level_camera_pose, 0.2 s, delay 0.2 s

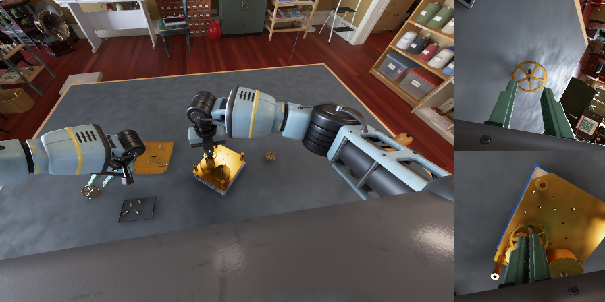R -63 498 341, 0 100 0, 99 0 14, 4. L -451 534 238, -71 62 -35, -54 -79 -29, 31. Camera 592, 0 82 57, 100 0 0
R484625335500600500599500514004 L387633309429562465446421471031

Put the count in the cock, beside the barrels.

R484626335500600500599500515000
